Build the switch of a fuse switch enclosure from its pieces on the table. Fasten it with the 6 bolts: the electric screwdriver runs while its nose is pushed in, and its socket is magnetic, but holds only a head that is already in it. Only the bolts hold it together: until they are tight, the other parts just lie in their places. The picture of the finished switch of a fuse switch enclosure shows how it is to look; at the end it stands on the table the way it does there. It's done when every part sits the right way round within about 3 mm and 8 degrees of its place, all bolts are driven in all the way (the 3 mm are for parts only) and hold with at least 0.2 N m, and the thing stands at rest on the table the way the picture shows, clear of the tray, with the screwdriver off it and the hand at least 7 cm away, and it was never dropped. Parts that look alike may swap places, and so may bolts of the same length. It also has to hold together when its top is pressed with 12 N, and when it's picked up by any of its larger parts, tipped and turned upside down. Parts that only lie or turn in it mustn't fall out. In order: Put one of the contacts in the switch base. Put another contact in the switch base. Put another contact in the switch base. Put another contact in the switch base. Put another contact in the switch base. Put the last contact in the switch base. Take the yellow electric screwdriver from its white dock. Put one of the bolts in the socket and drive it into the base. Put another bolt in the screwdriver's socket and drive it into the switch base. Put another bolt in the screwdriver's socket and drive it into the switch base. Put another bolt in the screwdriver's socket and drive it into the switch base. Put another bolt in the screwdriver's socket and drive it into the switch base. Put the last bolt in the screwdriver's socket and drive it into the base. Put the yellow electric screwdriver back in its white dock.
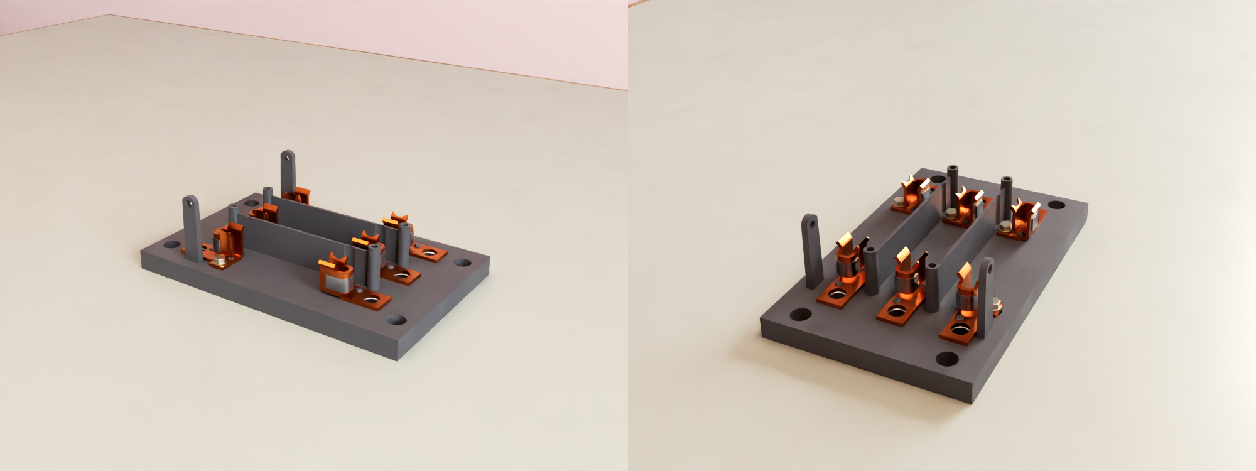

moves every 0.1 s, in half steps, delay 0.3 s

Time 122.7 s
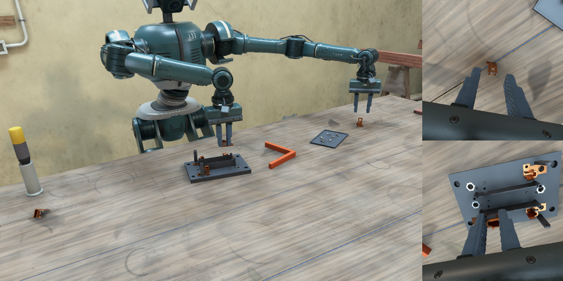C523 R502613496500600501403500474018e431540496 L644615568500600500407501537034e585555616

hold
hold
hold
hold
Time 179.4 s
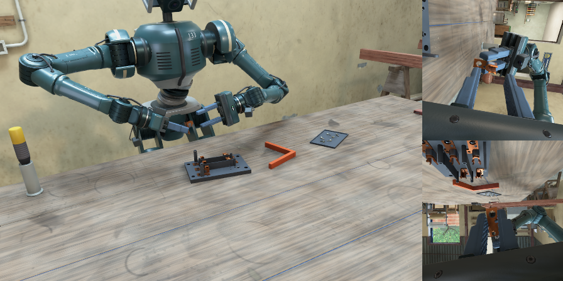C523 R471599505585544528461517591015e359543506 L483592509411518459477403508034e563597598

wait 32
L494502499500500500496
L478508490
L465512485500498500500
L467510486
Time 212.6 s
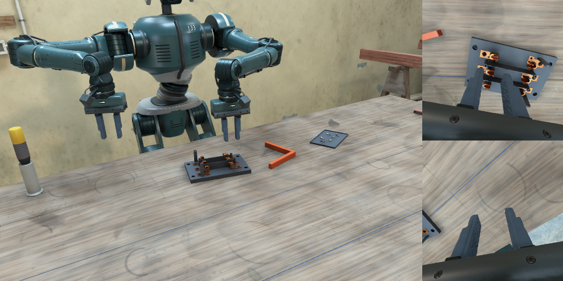C523 R417592480501600501400501501036e351531513 L507602487501600500403501477026e547549551

R462450494499498502507 L589496534500496500518
R454444497 L603496542502496501500
R448442498500498500500 L605498546502496501518
R440446496500496500500 L602498546500494500500
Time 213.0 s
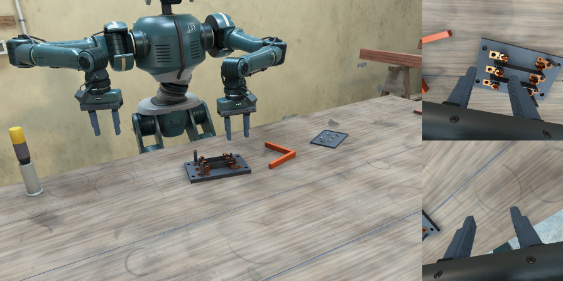C523 R413588479501600501400501501050e349531516 L514601490501600500403501476046e553548555

R436454491 L596494545500494500518
R430466490500498500500 L592496545
R424478489500496500500 L590498544502496501519
R421490490 L590500544502494501500
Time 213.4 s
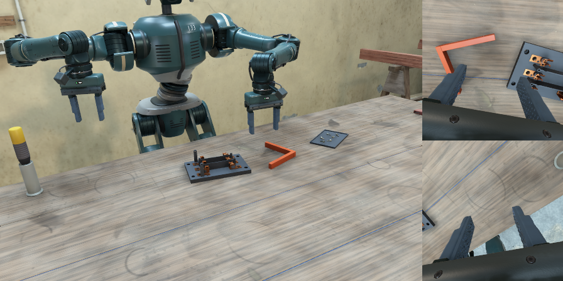C523 R402576478501600500400501498056e343532522 L537601500501600500404501472073e567548568

R420498491501496503500 L594496541500494500514
R421500494 L594494541500496500500
R421500494500496500500 L592490540500496500500
R419500493 L590492539500496500500
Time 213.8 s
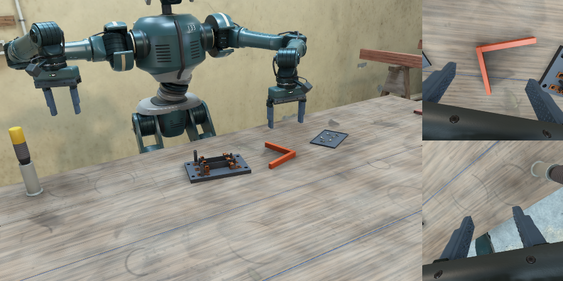C523 R386571476501600501400501496056e338535529 L556600509500600501405500469101e576547581

R420500491499496502500 L593492539500496500500
R425500490 L595494542500496500500
R431498493500498500500 L595494547500494500500
R444498494500498500500e497512510 L592496545500494500500
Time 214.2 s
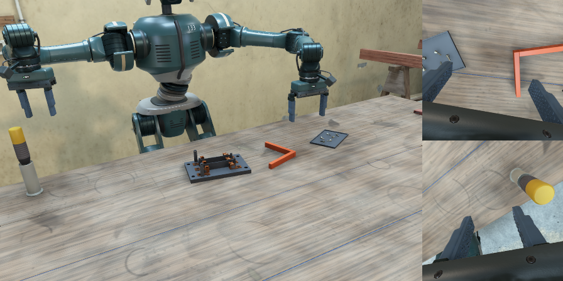C523 R369570475501600501400501493056e334539537 L576598518500600500406500466110e582546593

R459500495 L589498541500496500500e507492525
R480500495 L575500533
L557500525500498500500
R498500499 L531502515
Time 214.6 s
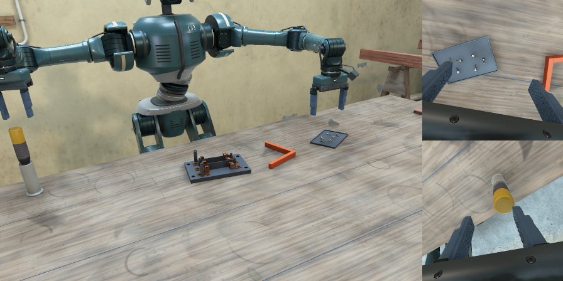C523 R354570473501600501400501491056e332541540 L597597527499600500407499463110e584545601

R500500500 L512500507501498498500
hold
hold
hold
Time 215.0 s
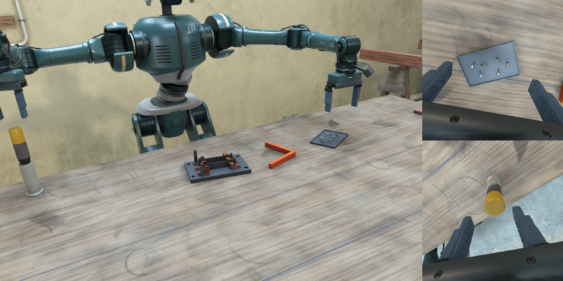C523 R351570473501600501400501491056e332541540 L609597533499600500408499461110e585544604

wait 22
R500500500500498500503
R498510499
R496526500500500500495
R494540499
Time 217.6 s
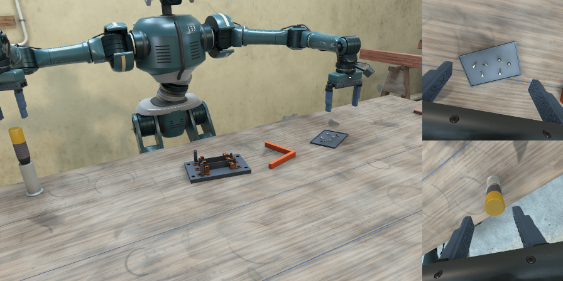C523 R351570473501600501400501491056e332541540 L609597533499600500408500461110e585544604

R497544498500500500497
R497548496
R497554498
R497558501e497512510
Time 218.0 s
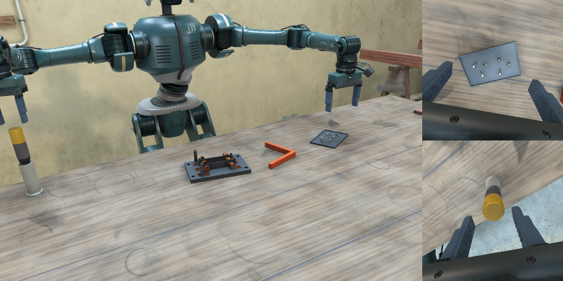C523 R351575472501600501400501491054e332541542 L609597533499600500408500461110e585544604

R503562504
R503554504
R499542502500500500503
R497528501 L500500500
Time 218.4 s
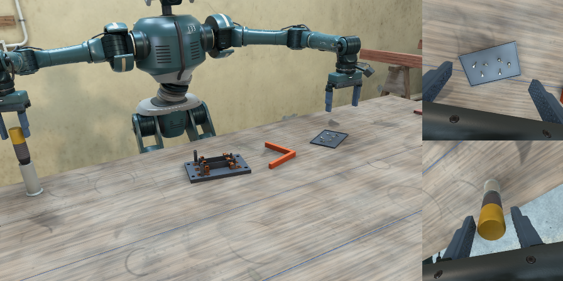C523 R350588472501600501400501491051e331543544 L609597533499600500408500461110e585545604

R498512499500500500496
hold
hold
R500500500500500500470
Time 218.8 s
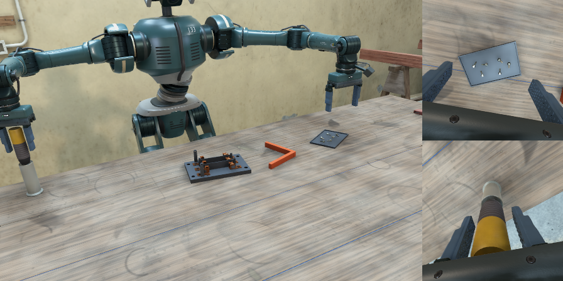C523 R350596473501600501400501491054e331543544 L609597533500600500408500461110e585544604

hold
hold
hold
hold
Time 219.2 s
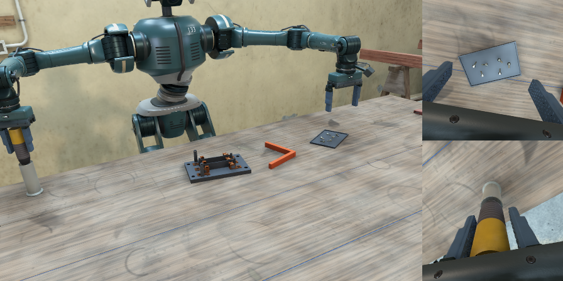C523 R350596473501600501400501491041e331543544 L609597533499600500408500461110e585544604

R497500501
hold
hold
hold
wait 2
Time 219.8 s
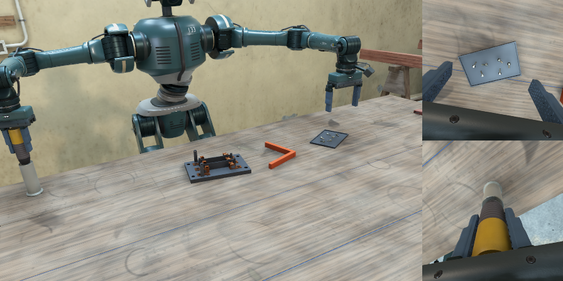C523 R350596473501600501400501491035e331543544 L609597533499600500408500461110e585544604

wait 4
R497494501
R497476501
R499454502 L500500500
R503430499
R504414497
R503402495
R506402497500496500500
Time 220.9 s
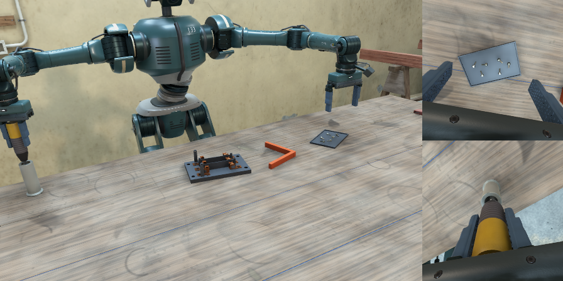C523 R350590473501600501400501491035e331543544 L609597533500600500408500461110e585544604

R526420503500484500500
R552442513500468500500
R579470522500452500500
R595490526500442500500
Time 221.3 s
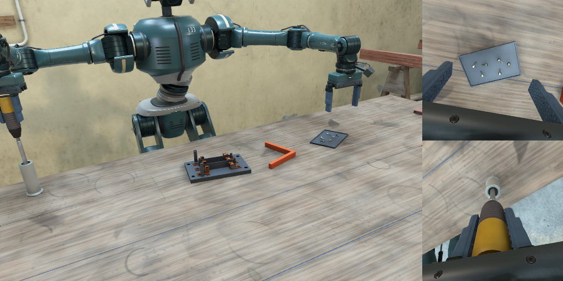C523 R353569472501600501401501486035e333541539 L609597533500600500408500461110e585544604

R602500527500440500500
R603502526501438498500
R603500521501438498500
R604500520501438498500
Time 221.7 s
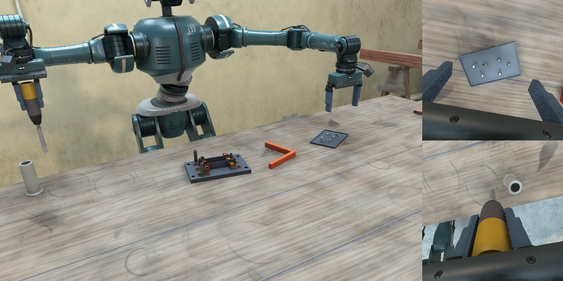C523 R368565477500600501411500453035e334539537 L609597533500600500408500461110e585544604

R603500521500438500500
R604500524500438500500e533474454
R605502525501438498500
R605500525501440498500
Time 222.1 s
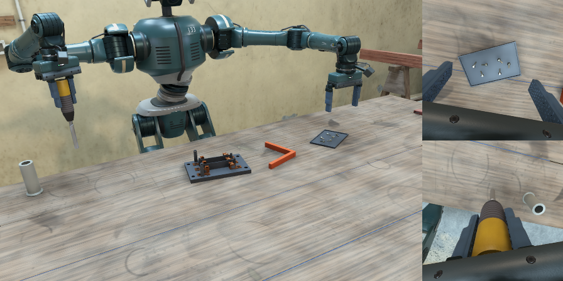C523 R390565481500600501441501419035e338537529 L609597533500600500408500461110e585544604

R603502526501440498500
R601498525499438497500e557472447
R600498527498438499500
R599500528500438500500
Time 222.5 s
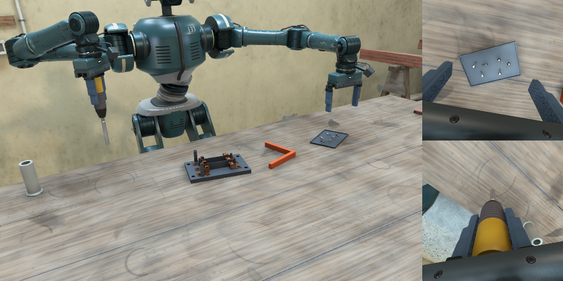C523 R413566486499600501483501401035e346531518 L609597533500600500408500461110e585544604

R601502529500438500500
R599500528501440498500e584478458
R600498527501440498500
R601498525500440500500
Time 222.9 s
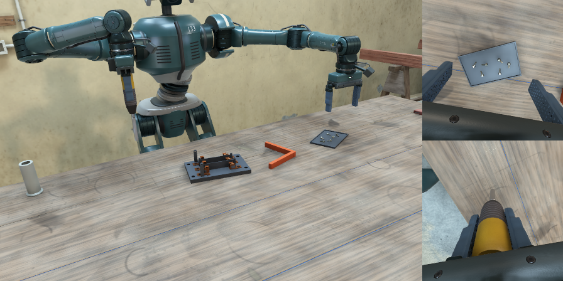C523 R435566491499600501530501405035e360526506 L609597533500600500408500461110e585544604

R602500523500440500500
R602500523499438497500
R599500524499438497500e598492484
R599500524500440500500
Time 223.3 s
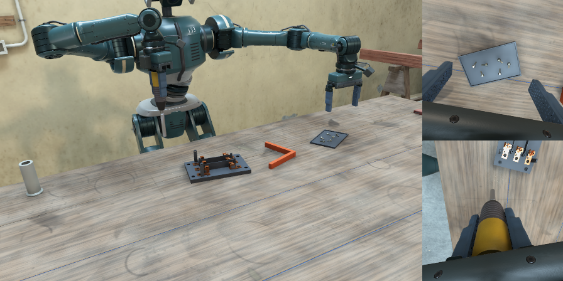C523 R457567497498600501569502427035e380523498 L609597533500600500408500461110e585545604

R597498523500440500500
R599498524501438498500
R599496524499438497500
R600496527498440499500
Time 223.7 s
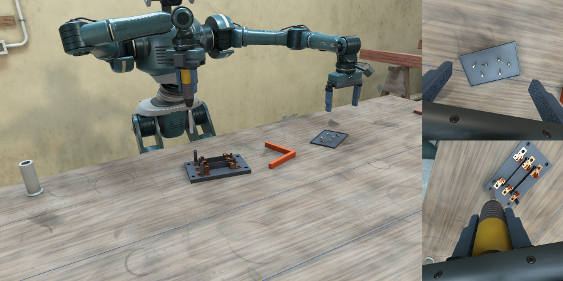C523 R479567502498600500594502465035e402521494 L609597533500600500408500461110e585544604

R601498525498440499500
R602500523500440500500
R598500521500440500500
R589500521499446497500
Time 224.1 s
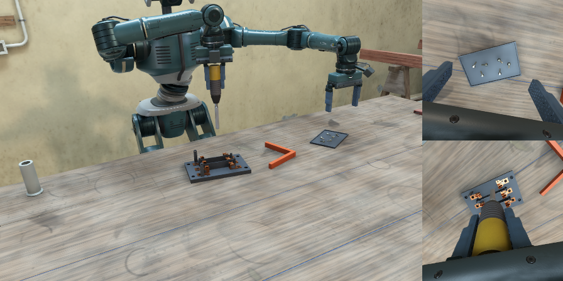C523 R501567508499600500599501511035e424522496 L609597533500600500408500461110e585544604

R569498516499458497500
R545496509498472499500
R521496503
hold
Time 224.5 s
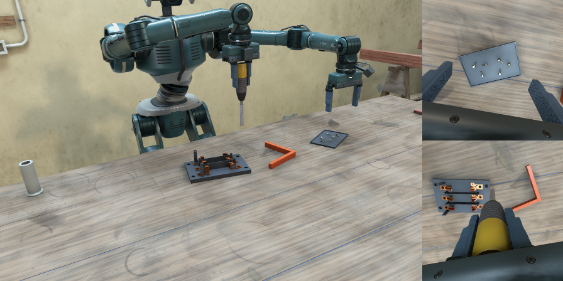C523 R521567514499600500586501550035e445523505 L609597533500600500408500461110e585544604

R497496498501500498500
R498496499
hold
hold
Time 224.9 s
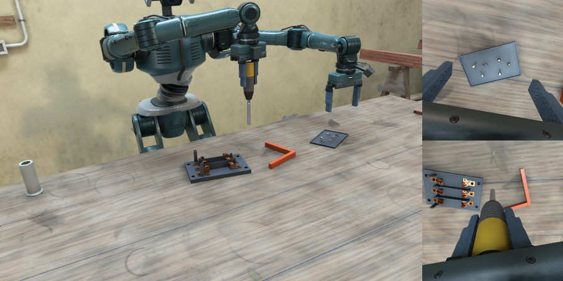C523 R525567515499600499582501558035e451523509 L609597533499600500408500461110e585544604

hold
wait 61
L497504501500498500463
L485518503500492500500
L469534506500484500460
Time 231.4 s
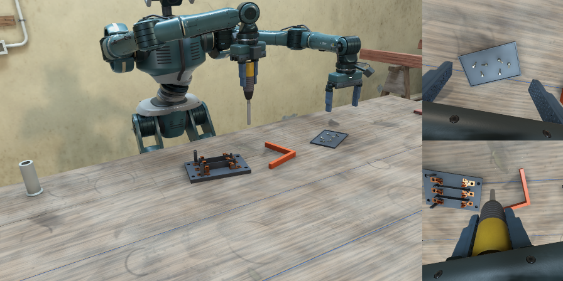C523 R525567515500600500582501558035e450523508 L609597533499600500408500461110e585544604

L449554508500474500460
L438570509500468500460
L440578509500468500460
L454576508499472502460
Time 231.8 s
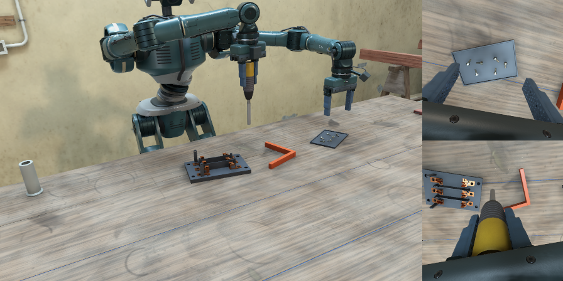C523 R525567515500600500582500558035e450523508 L605603534500600500412500453087e585546605

L475564507499480502460
L492546502500490500460
L500522500500496500467
hold
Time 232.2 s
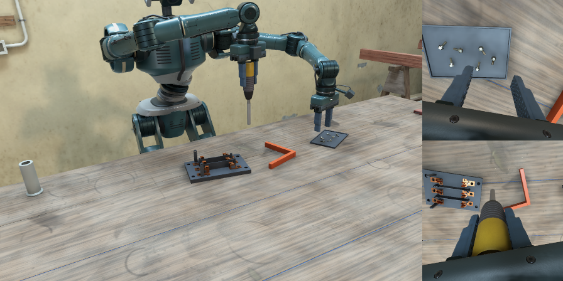C523 R525567515500600500582500558035e450523508 L594619535499600500424500435051e585551609

hold
hold
hold
hold
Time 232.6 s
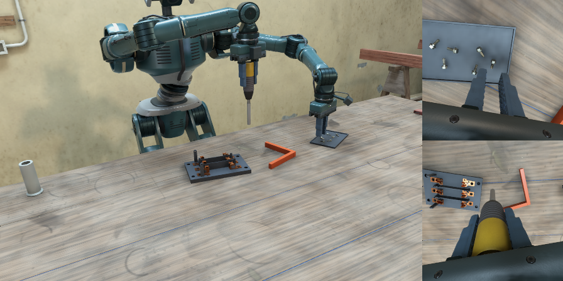C523 R525567515500600500582501558035e450523508 L593623536499600500426500432015e584553608

L500500500
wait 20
L500500500500500500503
L502512501
L503526504500500500497
L503530504
L501524503
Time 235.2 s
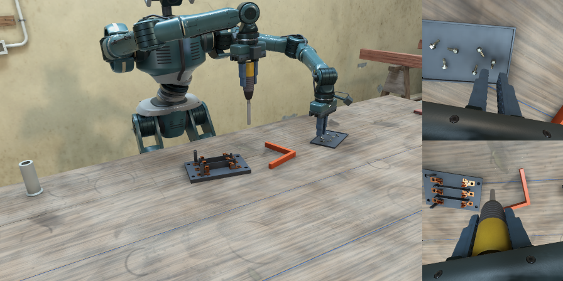C523 R525567515500600500582501558035e450523508 L593623536499600500426499432016e584553608

L500518500
L500514500
L501508498
hold
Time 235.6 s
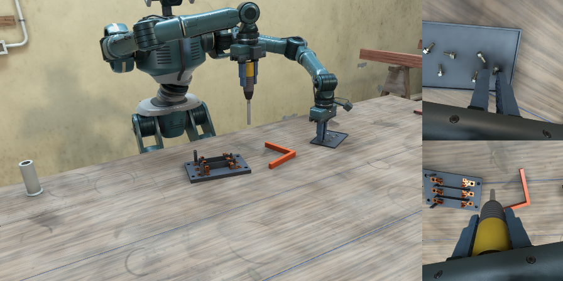C523 R525567515500600500582501558035e450523508 L594629536499600500426500432011e584555608

hold
L500502500500500500489
hold
hold
hold
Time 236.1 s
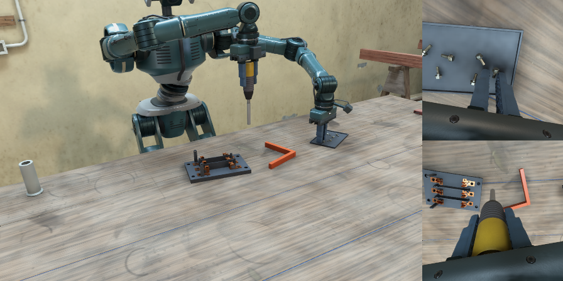C523 R525567515500600500582501558035e450523508 L594630536499600500426500432011e584556607

hold
hold
hold
hold
hold
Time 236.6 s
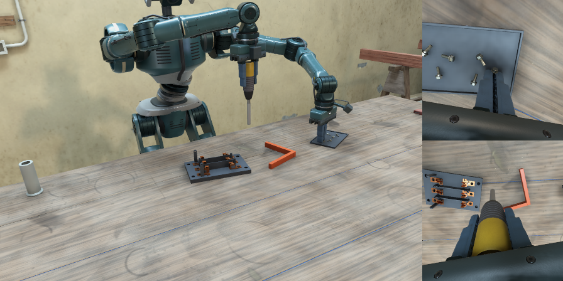C523 R525567515500600500582501558035e450523508 L594630536499600500426500432003e584556607

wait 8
R504506497 L499486502
R507518495 L499464502
R509524496 L495440497495508504500
R508522498 L486426492490520513500
R505514498 L469440489482534520500
L452468487474544526500
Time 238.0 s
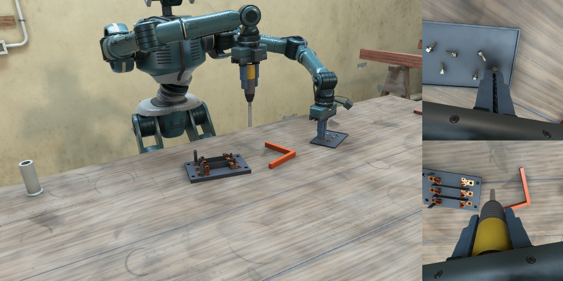C523 R526570514500600500582501558035e451524509 L594625536499600500426499433003e584554608

L437488485468550528500
L432494482465550526500
L430496481462548522500
L432498482460548521500
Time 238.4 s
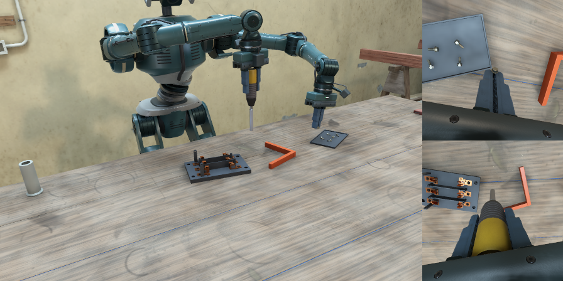C523 R527573513500600500582500558035e452526509 L586615534482597487413478457003e585551614

L434500486456546521500
L434500486452544519500
L436496487450540515500
L434494486446538513500
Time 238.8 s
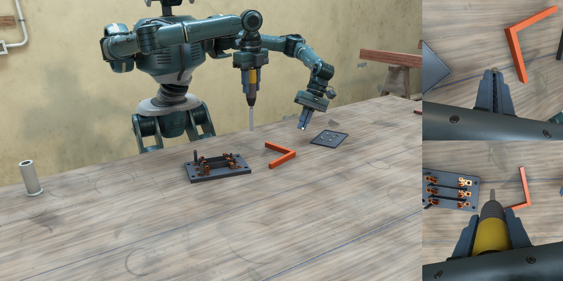C523 R527573514500600500582500558035e452526509 L572614530458586471410456500003e585554618

L434492486445536512500e496520511
L434492486444534510500
L434492486441530508500
L434492486438526509500
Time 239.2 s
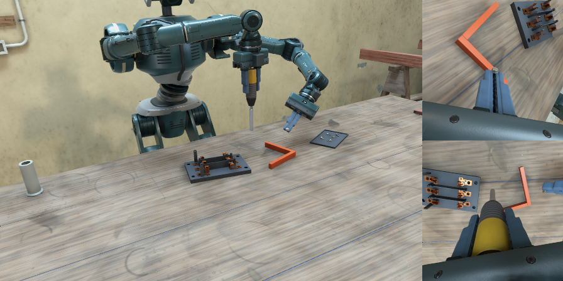C523 R527573513500600500582500558035e452526509 L558614528439567457421455542003e583558622

L436492487439524507500
L439492486437520506500
L437500478450514504500
L434508467471506502500
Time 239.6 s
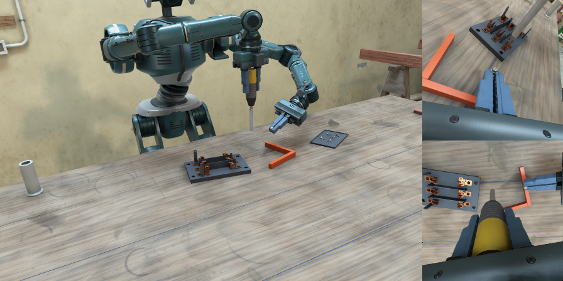C523 R527572514500600500582500558035e452527509 L544612525425541448436476573003e582565624

L442512465488502500500
L457514471
L476510482
hold
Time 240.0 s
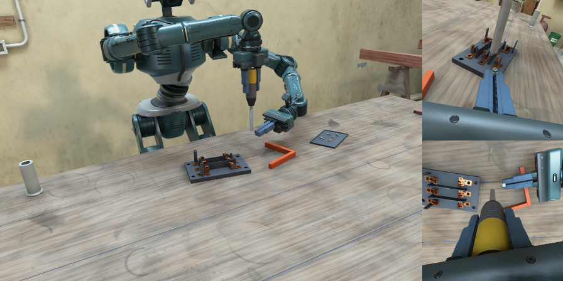C523 R527573513500600500582501558035e452527509 L531613519420522444443498582003e577576621

hold
hold
hold
hold
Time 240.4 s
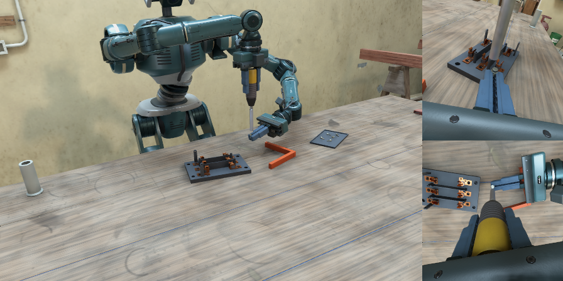C523 R527573514500600500582501558035e452527509 L526615516420522444443499582003e575580617

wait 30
R499500502
R498508508
R498514512
R498510508
L500498500
hold
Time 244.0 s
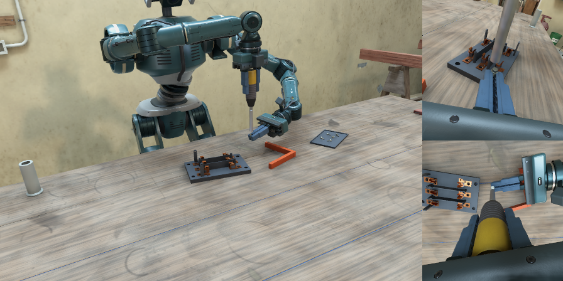C523 R527574515500600500582500558035e451527509 L526615516420522444443499582003e575580617

R499498502
hold
hold
hold
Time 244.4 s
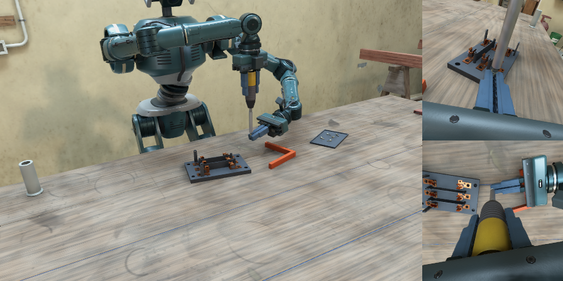C523 R527575515500600500582501558035e451528508 L526614516420522444443499582003e575580617

hold
R500498500
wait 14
R500500500
R500504500e500494500
R499508502
R499508502
R500510500
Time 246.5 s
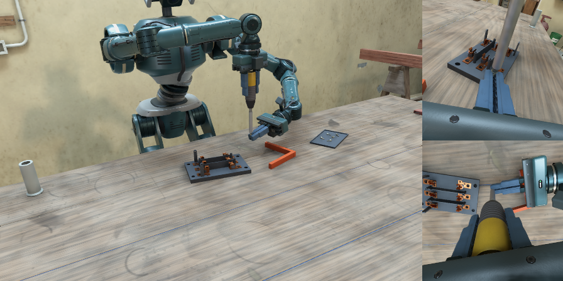C523 R527575515500600500582501558035e451528508 L526614516420522444443499582003e575580617

R502510501 L499496497497500501500
R502510501
hold
L500494500
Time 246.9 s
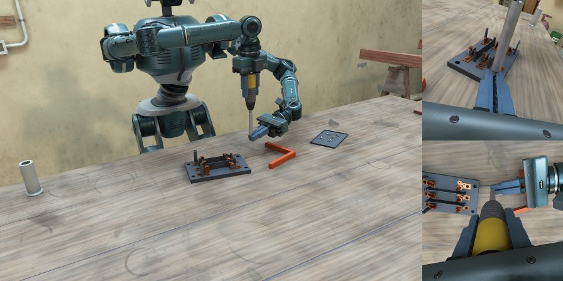C523 R527577515500600500582501558035e451528508 L526615516420523444443499582003e575579617

hold
R499502502
R499496502
R499496502
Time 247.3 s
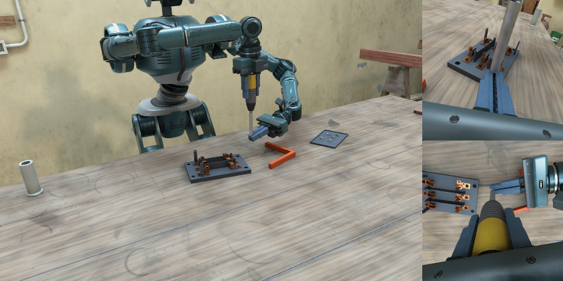C523 R527577515500600499582501558035e451528508 L526615516420523444443500582003e575580617

hold
hold
hold
hold
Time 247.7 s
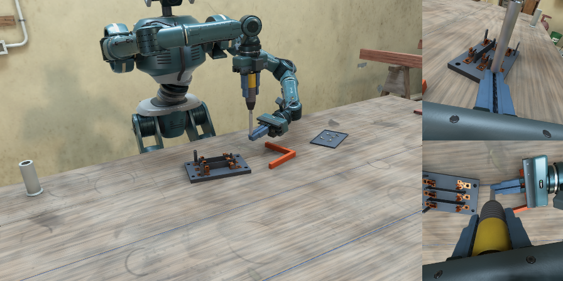C523 R527576515500600499582501558035e451527508 L526615516420522444443500582003e575580617

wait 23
R499498502
R499490502
R498480499
R500472491
R501472489
